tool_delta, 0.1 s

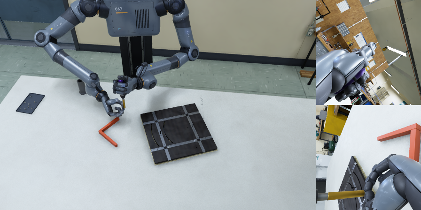R -168 996 911, 99 -6 -15, -9 57 -82, 0, tips 17 40 108, 24 50 109, 6 44 68, -13 42 60. L -223 813 918, -97 -26 -2, -8 22 97, 0, tips 70 -94 79, 25 -47 84, 6 -36 73, -13 -38 73. Base. Camera 1087, 0 73 69, 100 0 0

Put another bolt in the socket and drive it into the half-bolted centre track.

R500500500486510499500t502503499i500496498m500500500r500500500 L501500500500499500500t498498500i500501497m500499496r500499497 B500500500
